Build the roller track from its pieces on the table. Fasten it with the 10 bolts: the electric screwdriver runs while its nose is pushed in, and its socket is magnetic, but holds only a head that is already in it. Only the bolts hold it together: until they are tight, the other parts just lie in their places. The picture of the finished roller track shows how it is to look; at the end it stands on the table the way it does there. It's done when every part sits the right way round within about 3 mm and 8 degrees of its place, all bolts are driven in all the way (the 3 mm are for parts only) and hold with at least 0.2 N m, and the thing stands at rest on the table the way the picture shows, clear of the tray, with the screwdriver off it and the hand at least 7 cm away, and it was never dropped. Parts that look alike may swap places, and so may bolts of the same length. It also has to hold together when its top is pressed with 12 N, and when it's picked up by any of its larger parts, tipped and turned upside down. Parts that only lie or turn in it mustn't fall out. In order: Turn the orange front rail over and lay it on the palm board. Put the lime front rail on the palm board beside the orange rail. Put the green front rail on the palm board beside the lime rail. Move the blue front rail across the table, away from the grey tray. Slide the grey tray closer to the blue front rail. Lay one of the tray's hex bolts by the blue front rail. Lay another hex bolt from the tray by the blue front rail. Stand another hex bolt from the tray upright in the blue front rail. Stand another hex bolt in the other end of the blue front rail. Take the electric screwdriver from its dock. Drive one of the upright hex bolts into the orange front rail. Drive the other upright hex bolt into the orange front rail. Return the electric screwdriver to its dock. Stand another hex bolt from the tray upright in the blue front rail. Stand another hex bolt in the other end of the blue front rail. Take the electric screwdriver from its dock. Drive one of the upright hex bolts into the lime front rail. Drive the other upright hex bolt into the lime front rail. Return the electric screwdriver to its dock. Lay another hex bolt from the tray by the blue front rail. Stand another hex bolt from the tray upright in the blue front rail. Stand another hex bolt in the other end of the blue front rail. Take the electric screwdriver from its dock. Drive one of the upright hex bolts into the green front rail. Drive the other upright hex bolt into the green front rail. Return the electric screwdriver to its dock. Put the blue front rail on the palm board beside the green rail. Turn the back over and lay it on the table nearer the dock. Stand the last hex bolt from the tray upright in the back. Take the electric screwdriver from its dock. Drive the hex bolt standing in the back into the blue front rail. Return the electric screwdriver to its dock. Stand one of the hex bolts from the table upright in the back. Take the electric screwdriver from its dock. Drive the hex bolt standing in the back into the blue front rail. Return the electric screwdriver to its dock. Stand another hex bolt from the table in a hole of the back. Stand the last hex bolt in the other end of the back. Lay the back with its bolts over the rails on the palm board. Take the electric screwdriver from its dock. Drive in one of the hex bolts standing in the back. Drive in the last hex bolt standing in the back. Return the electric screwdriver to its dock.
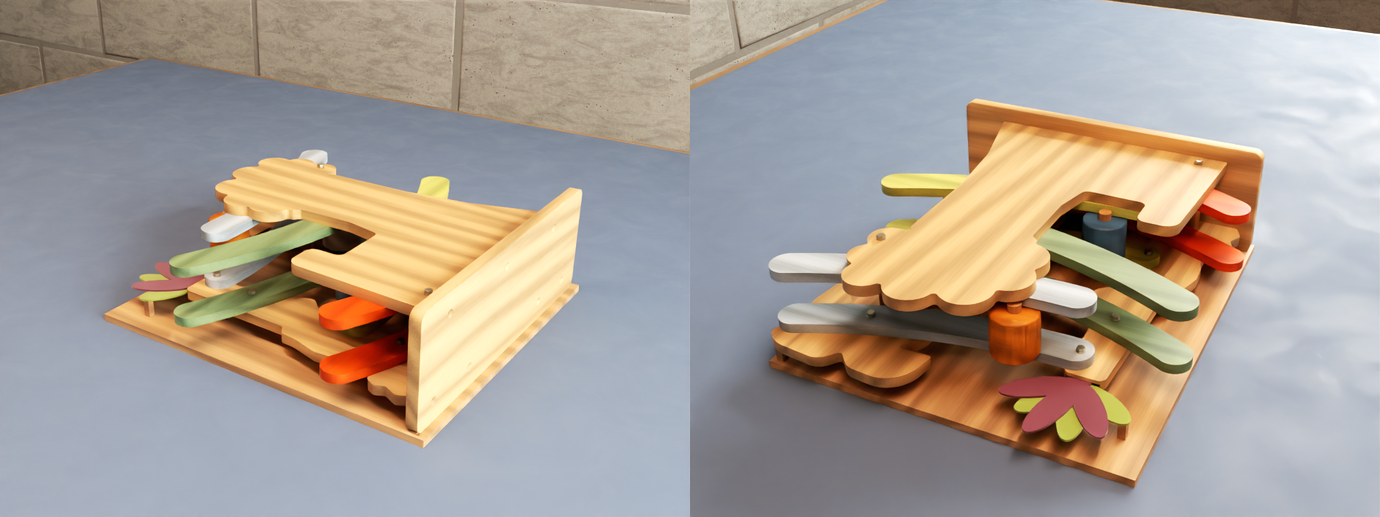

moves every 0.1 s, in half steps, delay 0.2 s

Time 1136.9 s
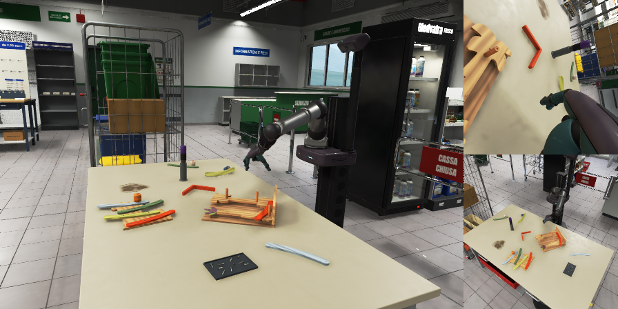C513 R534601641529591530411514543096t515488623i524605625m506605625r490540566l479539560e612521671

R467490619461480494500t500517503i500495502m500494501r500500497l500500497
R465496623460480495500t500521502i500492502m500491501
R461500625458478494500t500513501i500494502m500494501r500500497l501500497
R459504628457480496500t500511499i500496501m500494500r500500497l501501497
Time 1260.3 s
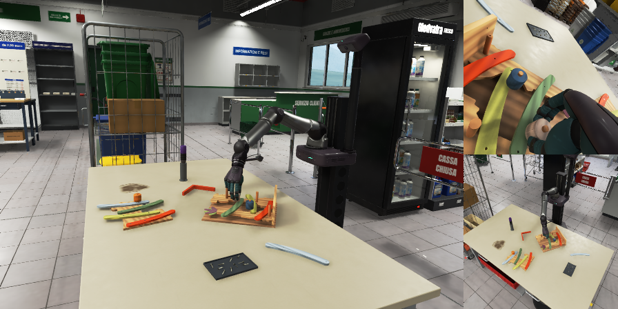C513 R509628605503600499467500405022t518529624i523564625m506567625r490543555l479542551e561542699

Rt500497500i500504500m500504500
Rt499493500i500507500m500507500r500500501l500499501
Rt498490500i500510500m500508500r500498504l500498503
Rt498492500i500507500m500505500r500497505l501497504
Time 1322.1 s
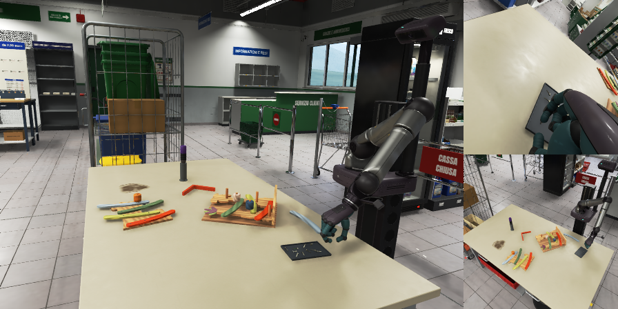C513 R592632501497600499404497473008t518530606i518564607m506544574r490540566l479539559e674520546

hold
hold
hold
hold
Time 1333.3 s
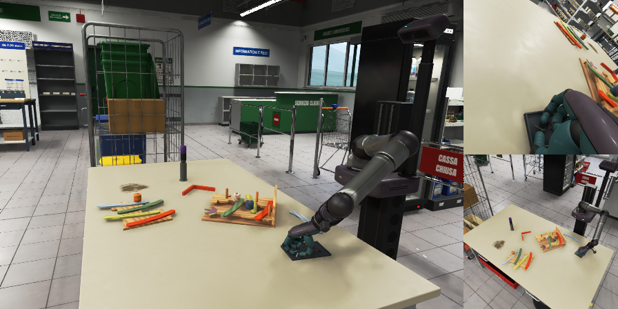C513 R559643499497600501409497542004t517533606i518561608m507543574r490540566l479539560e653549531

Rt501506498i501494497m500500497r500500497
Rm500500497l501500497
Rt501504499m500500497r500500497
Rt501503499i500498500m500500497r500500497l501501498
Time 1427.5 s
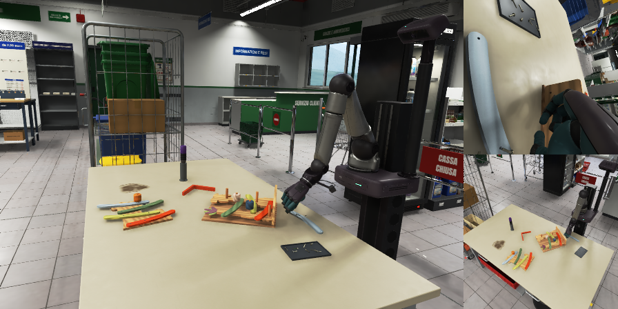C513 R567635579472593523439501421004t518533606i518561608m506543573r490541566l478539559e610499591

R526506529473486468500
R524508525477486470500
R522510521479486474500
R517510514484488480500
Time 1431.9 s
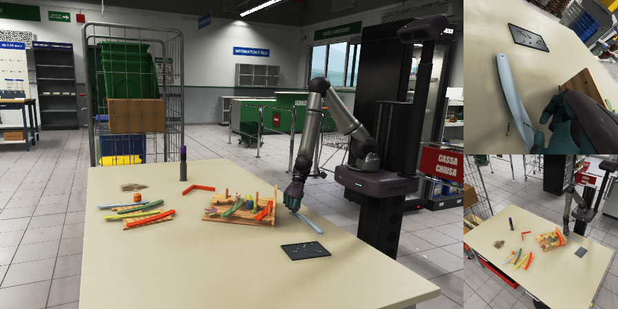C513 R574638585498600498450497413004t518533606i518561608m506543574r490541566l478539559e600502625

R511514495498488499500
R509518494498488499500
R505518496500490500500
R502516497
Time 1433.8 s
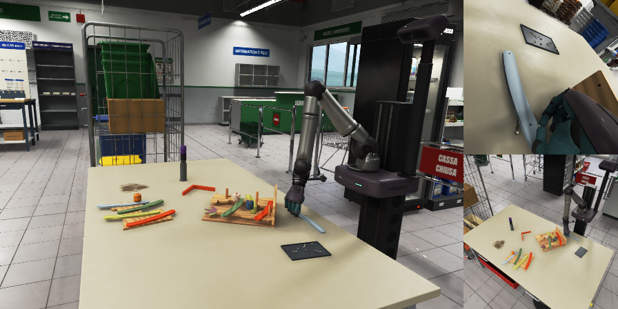C513 R576643583499600497458497409000t518540604i519555606m507543568r490540560l479539554e595506626

Rm500500497
Rm500501498r500501498l500501499
R501496503t500503499i500495498l500501499
R501494503m500501499r500501499
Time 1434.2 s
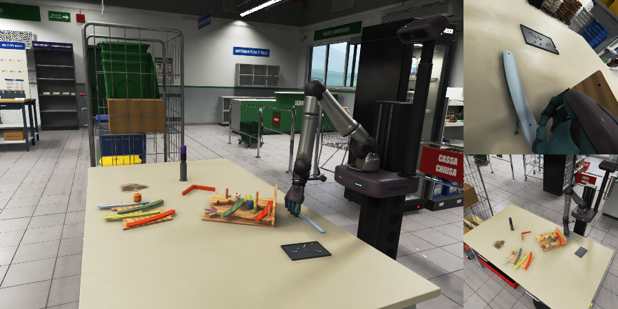C513 R576642583499600497458497409000t518541604i519555607m507544564r490542557l479540552e596506626

R500488500r499501499l500501499
R501484498t501504499
R503478499
R502478501
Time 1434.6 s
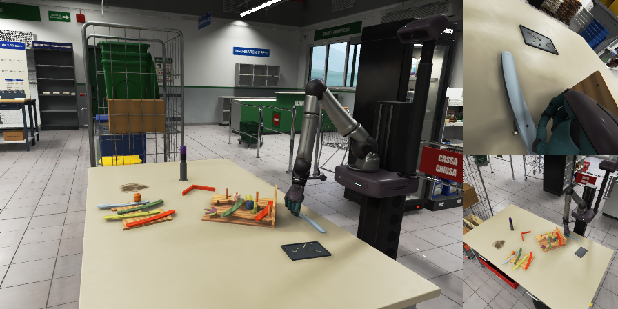C513 R576641583499600497458497409000t518541604i519553606m507545563r490543556l478541551e596505626

R502504501i501496498
Rt500504498
hold
hold
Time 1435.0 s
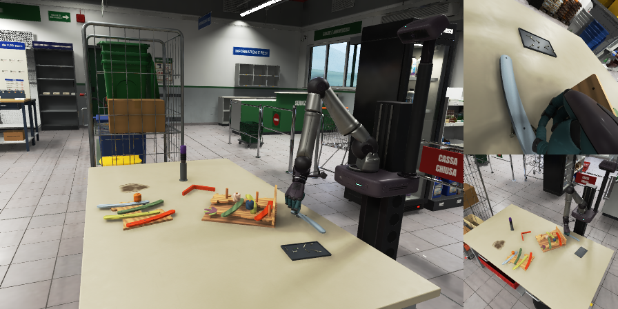C513 R576640583499600497458497409000t518541605i519553607m507545563r489543556l478542551e598504626

hold
hold
R502490501
R502480501
R502476501
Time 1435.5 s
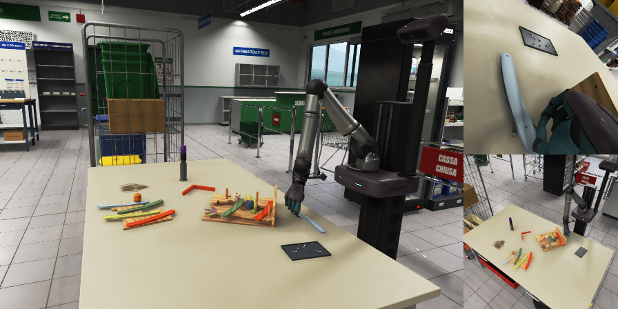C513 R576640583499600497458497409000t518542605i519553607m507545563r489543556l478542551e597504626

R502482501
hold
hold
hold
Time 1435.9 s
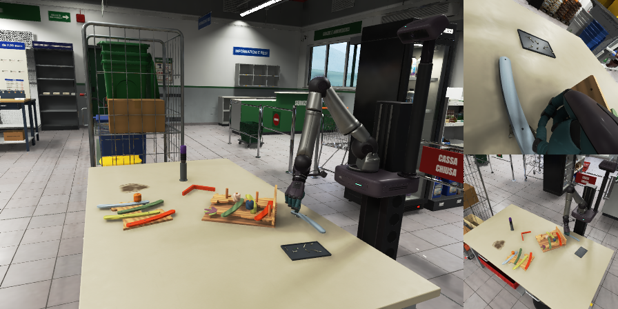C513 R576637583499600498458497409000t518542605i519553607m507545563r489543556l478542551e600501626

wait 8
R501498503t500502499i500497499m500500503r500499502l500499501
R498498503t500496501i499503501m500498507r501498507l501498505
R494498506t500493502i499506501m500500508r500498506l500499505
R493500507t500493502i499507501m500500507r500499504l501499507
R494500506t500494501i499505500m500500505r500500502
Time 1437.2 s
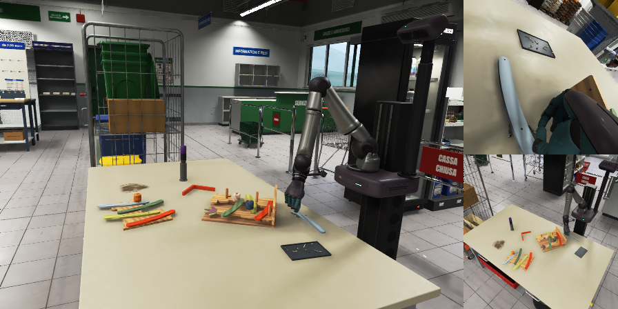C513 R575637584499600497458497409000t518539606i519556608m507543569r490541561l478540555e601501627

R495498504r500500502l501499503
Rr500500502
Rm499500501r500500502
Rr500500502
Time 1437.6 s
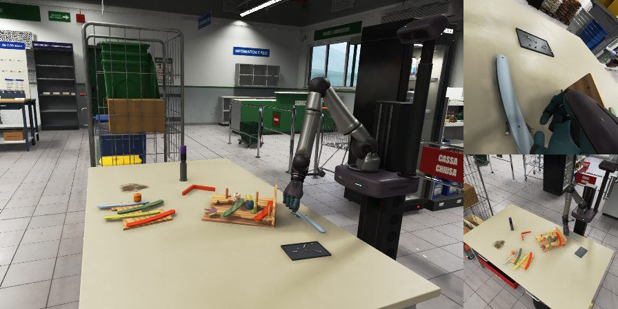C513 R574637584499600497458497409004t518533607i518561608m507543573r490540564l479539559e600502627

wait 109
R502498501
R502488501
R502476501
R501460498
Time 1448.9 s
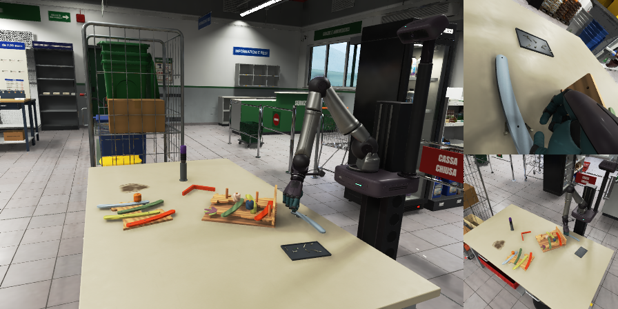C513 R574637584499600497458497409004t518533607i518561608m506543574r490540566l479539559e601502627

R501450498
R501452498
R500464500
R500480500
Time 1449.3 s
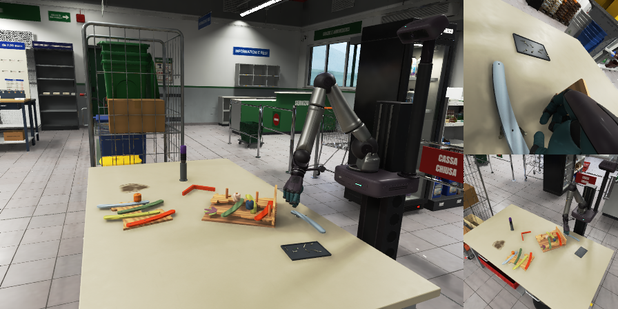C513 R574629584499600497458497409004t518533607i518561608m506543574r490540566l479539559e608496626

hold
hold
R502498501
hold
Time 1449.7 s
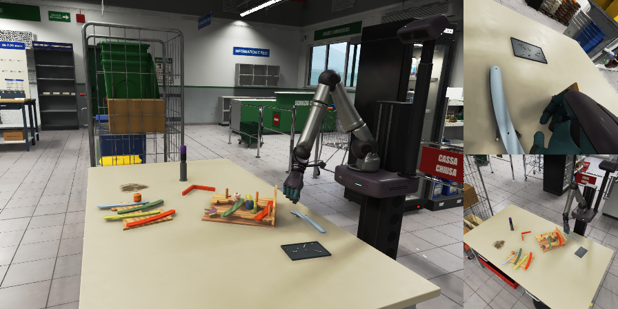C513 R573627584499600497458497409004t518533607i518561608m506543574r490540566l479539559e611494625

hold
B500502500
B500511500
B500524500
B500537500
B500548500
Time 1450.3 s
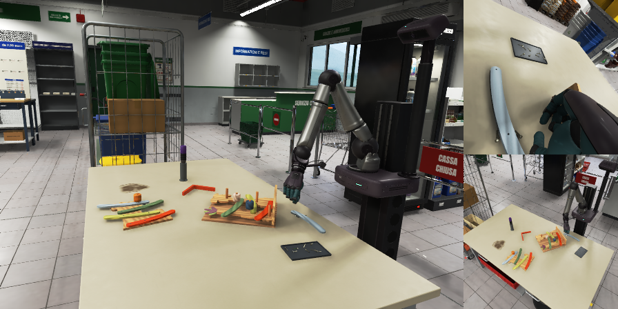C513 R574627583499600497458497409004t518533607i518561608m506543574r490540566l479539559e611494624

B500556500
B500562500
B501565500
B501565500
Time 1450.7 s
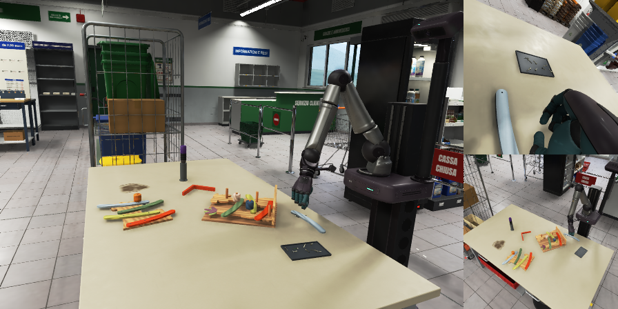C513 R582627562499600497458497409004t518533607i518561608m506543574r490540566l479539559e621494600

B500562500
B500556500
B500547500
B500537500
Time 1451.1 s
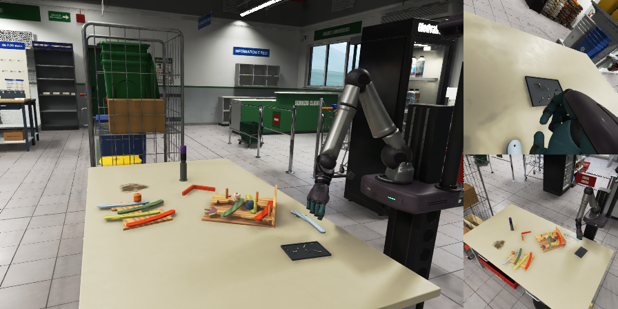C513 R592627537499600497458497409004t518533607i518561608m506543574r490540566l479539559e631494576

B500525500
B500512500
hold
hold
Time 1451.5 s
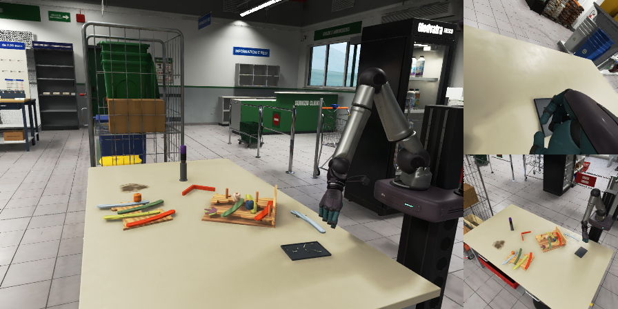C513 R598627523499600498458497409004t518533607i518561608m506543574r490540566l479539559e635494565

hold
hold
hold
hold
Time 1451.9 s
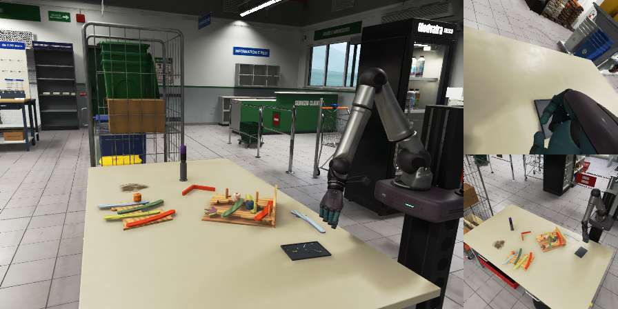C513 R597627524499600497458497409004t518533607i518561608m506543574r490540566l479539559e635494566

hold
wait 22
R500498500500502500500
R499496497501504498500
R496496495502510497500
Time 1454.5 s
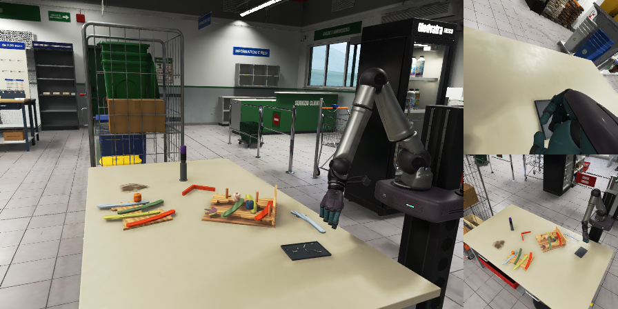C513 R598627524499600497458497409004t518533607i518561608m506543574r490540566l479539559e635494565

R493496493506520494500
R488498492508528491500
R484498492509536489500
R481500492510540488500
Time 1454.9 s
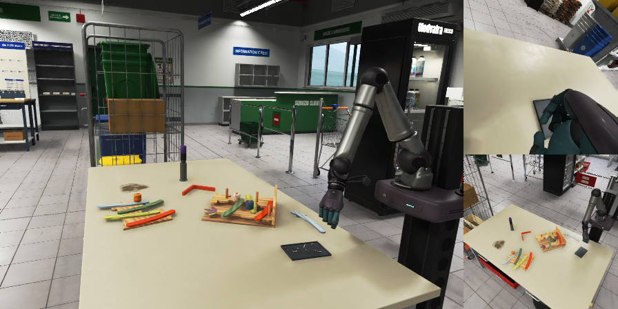C513 R597626523501600499451500413004t518533607i518561608m506543574r490540566l479539559e636493563

R481504492510544488500
R480506494512544489500
R481508497511544490500
R481506497511544490500
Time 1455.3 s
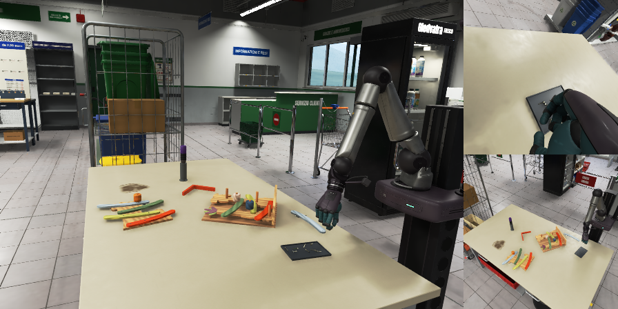C513 R594627522509599504432509427004t518533607i518561608m506543574r490540566l479539559e636493560

R481508500511544490500
R480506501511546490500
R479508503510546492500
R479506503510546492500
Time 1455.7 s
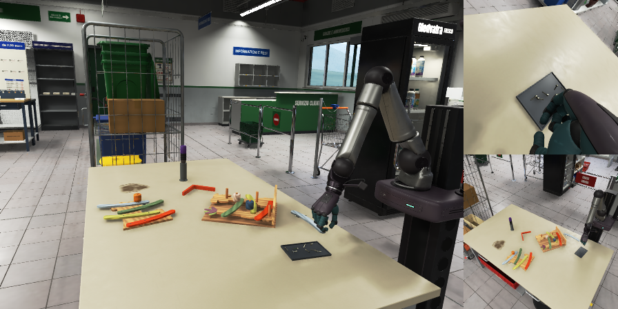C513 R590629521517598507416518449004t518533607i518561608m506543574r490540566l479539559e635493553

R479508503509544494500
R479508503511546495500
R482508502511546495500
R483506501509546497500
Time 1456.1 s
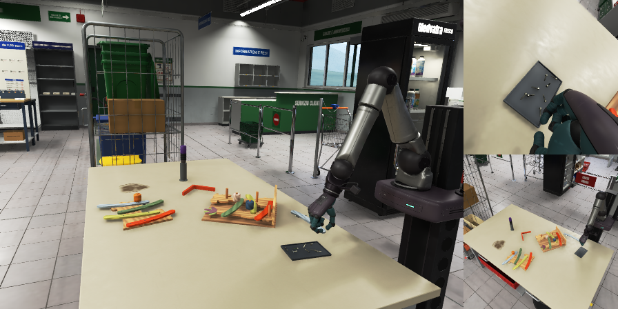C513 R587630522524597507407525474004t518533607i518561608m506543574r490540566l479539559e635494545

R486506500509544497500
R486506500508544498500e493514464
R484506502508546498500
R484506502510546499500
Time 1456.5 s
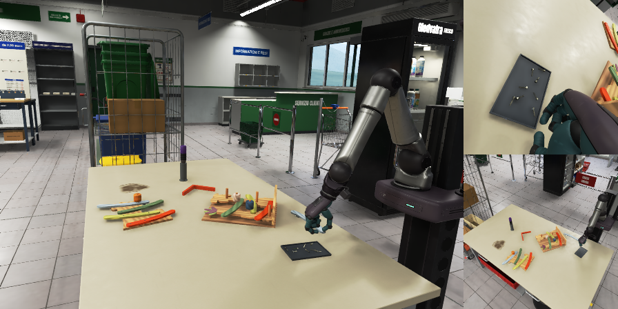C513 R584632522528596505404528502004t518533607i518561608m506543574r490540566l479539559e634496537

R484508502510546499500
R487508501510546499500
R487506501509546501500
R488504500508546503500
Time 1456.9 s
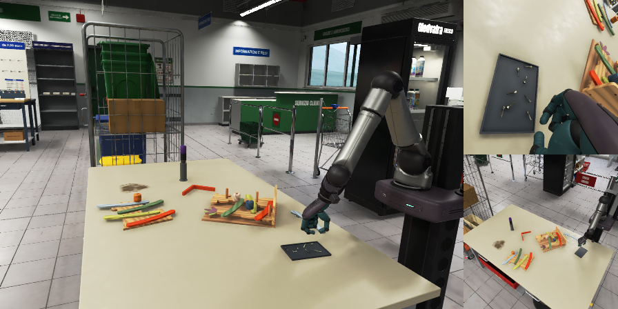C513 R581633521530595502409528530004t518533607i518561608m506543574r490540566l479539559e632499531

R491504499508546503500
R492504497509546504500
R494504494509546504500
R494504494509546504500
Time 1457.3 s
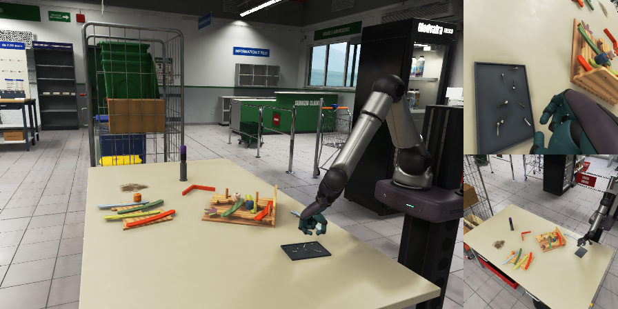C513 R579634521529596498420525555004t518533607i518561608m506543574r490540566l479539559e631502526

R496504492508546505500
R496502492508546505500e489522476
R498502492508546505500
R498502489508544505500
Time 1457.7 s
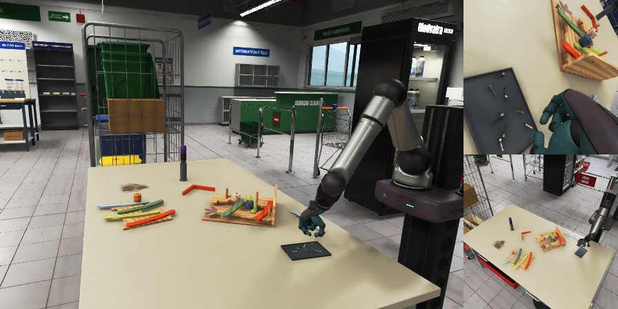C513 R578635520526596496436520574004t518533607i518561608m506543574r490540566l479539559e630505521

R499502487507544507500
R499502487509544508500
R500504486509546508500
R501504484509546508500
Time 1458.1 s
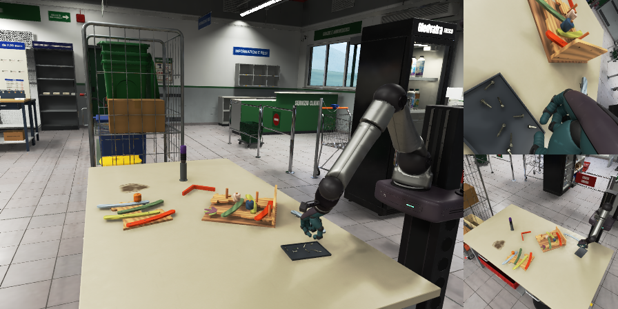C513 R577635517521598495460513591004t518533607i518561608m506543574r490540566l479539559e629510516

R502504482507546507500
R505502482507544507500
R505502482509544508500
R504502479509544508500
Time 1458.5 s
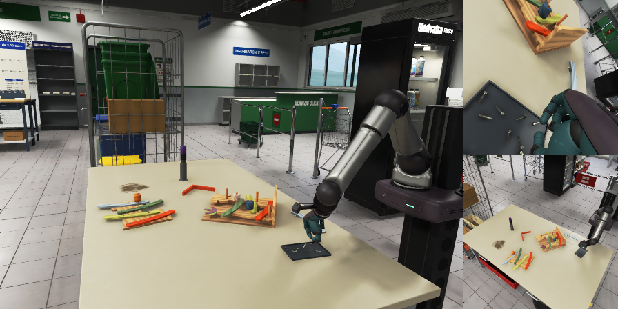C513 R577636514515599495486507599004t518533607i518561608m506543574r490540566l479539559e628515511

R504504479509546508500
R506506480508546510500
R507508483509546508500
R505508484509542508500e486532488
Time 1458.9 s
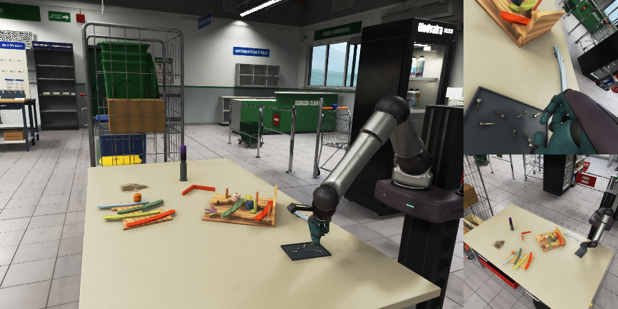C513 R577637510508600498513501599004t518533607i518561608m506543574r490540566l479539559e627520507

R502506487507538507500
R501506491506532506500
R501502496505524503500
R502502497503514502500
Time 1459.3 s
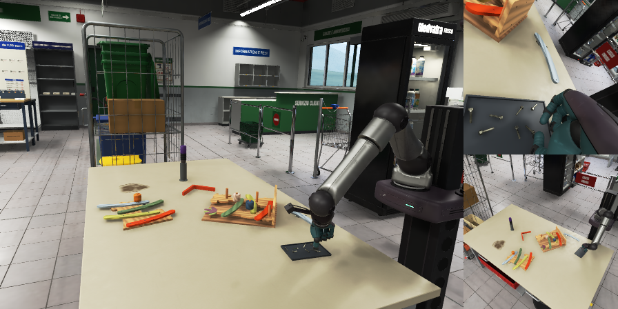C513 R578638507503600501537497593004t518533607i518561608m506543574r490540566l479539559e625525505

hold
R502500501
hold
hold
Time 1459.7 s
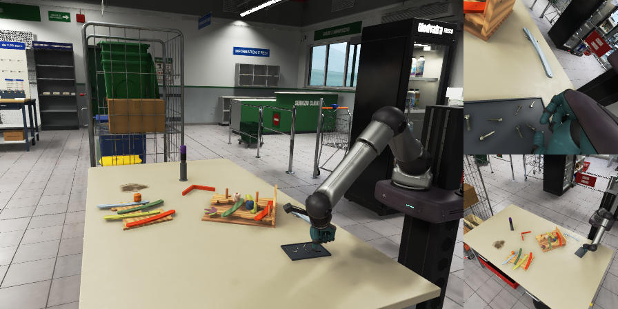C513 R578639507502600503545496589004t518533607i518561608m506543574r490540566l479539559e624526504

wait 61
R501502503500502500500
R498506503
R496512507500504500500
R493514507
R493518507500504500500
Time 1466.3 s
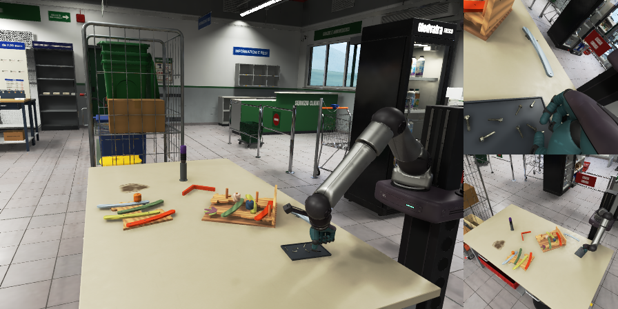C513 R577640507502600503546496589004t518533607i518561608m506543574r490540566l479539559e623527504

R496518507
R497514505
R499510504
hold
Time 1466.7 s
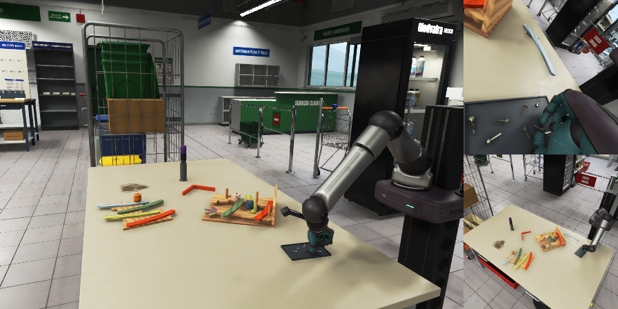C513 R576643508502600504547496588004t518533607i518561608m506543574r490540566l479539559e622530504

R501504503
hold
Rt500503499i500497499m500500499r500500499
Rt501505498i501495498m500500497r500500497l500500498
Rt501506498i501494498
Rm500500497r500500497l501500497
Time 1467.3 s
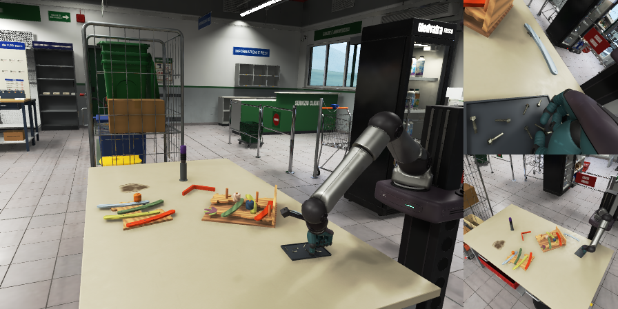C513 R576643508502600503547496588001t518535605i518558607m506543573r490540565l479539559e622530504

Rt500503499m500500497r500500497
Rt500502500i500498500m500500497l501501497
Rt500502500i500498500m500500497r500500497
Rt500502500i500498500m500500497l500500498
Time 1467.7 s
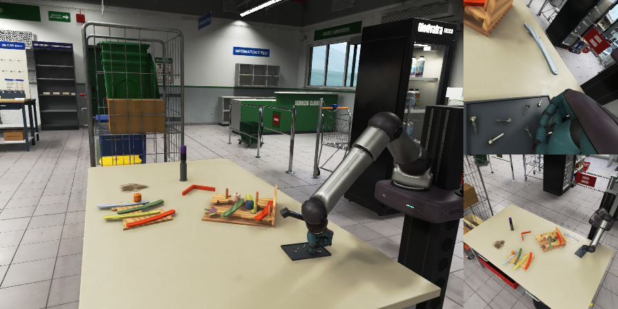C513 R576644508502600503547496588000t518540603i519554605m506543569r490540561l479539556e622531504

R502496501t500503500i500497500m500500497r500501497l500500498
R502494501t500503499m500500497l500500498
R502490501t500503499i501496499m500501498r500501498
R501486503t500504498i501495498m500501498r500501498l500501499
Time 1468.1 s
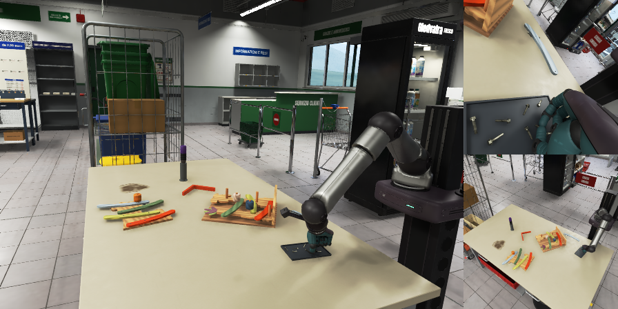C513 R576643508502600503547496588000t518540605i519554607m506543565r490541558l479540553e622530504

R502482504m500501499l500501499
R502478504t500505498m500501499r499501499
R503478502r499502499l500501499
R502478501
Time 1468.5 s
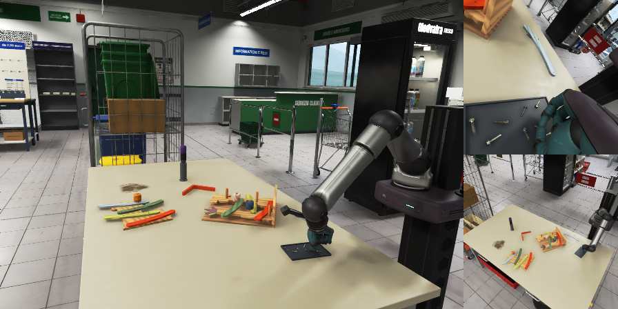C513 R576641508502600503547496588000t518540605i519553607m506544563r490542556l479541552e623528504

hold
R499492502i501495497
hold
hold
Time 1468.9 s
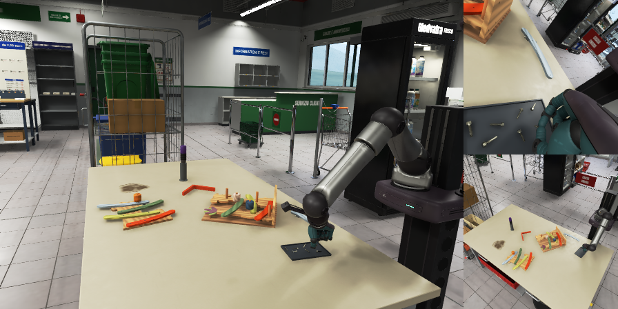C513 R576638508502600503547496588000t518541605i519553607m506545563r490543556l478542551e623527505

Rt501505497
hold
hold
hold
